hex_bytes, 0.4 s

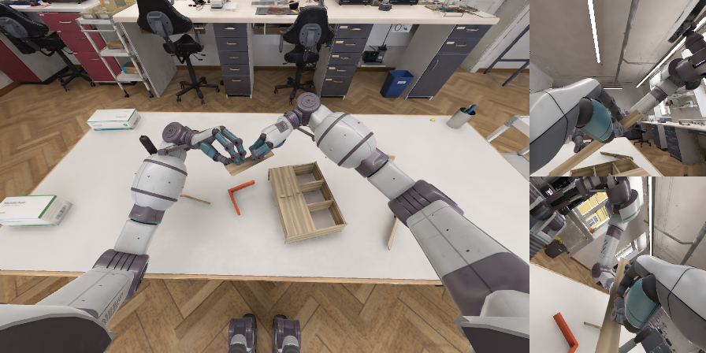R -37 468 418, -65 74 -19, -46 -57 -68, 0, tips 24 45 133, 28 69 135, 9 56 79. L -89 410 355, 72 39 -58, -56 82 -15, 2, tips 22 -46 153, 30 -69 155, 5 -67 155. Base. Camera 713, 0 81 59, 100 0 0

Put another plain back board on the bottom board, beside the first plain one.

800800800800800800FFF80080080080C7FC7F8800800800800800800800800800EE77FD83080A8047CB8037FF7D2803800800800
